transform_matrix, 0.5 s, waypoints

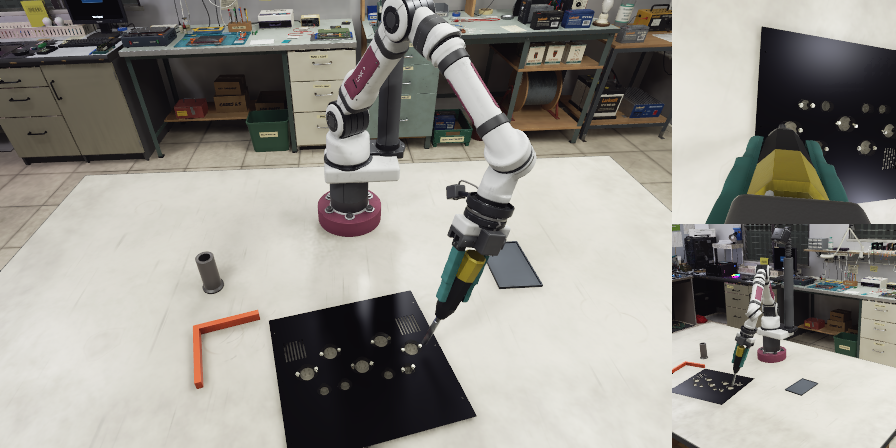R 424 159 155, 23 -25 -94, 20 -93 30, 33. Camera 883 -28 675, -78 -1 -62, 2 100 -3
matrix: 0.952 0.198 0.233 0.424 0.256 -0.934 -0.250 0.159 0.168 0.298 -0.940 0.155; gripper: 0.033

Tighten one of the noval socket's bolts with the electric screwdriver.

matrix: 0.961 0.206 0.182 0.476 0.206 -0.978 0.018 0.104 0.182 0.021 -0.983 0.161; gripper: 0.000
